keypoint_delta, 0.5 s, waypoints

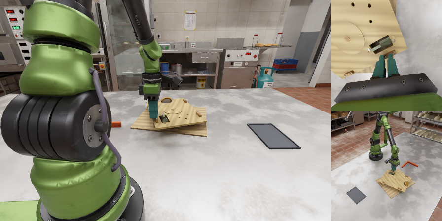R -47 255 512, 0 100 0, -6 0 -100, 11. Camera 314, -1 43 90, 100 1 0

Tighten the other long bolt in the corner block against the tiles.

R501500497484500497515500503
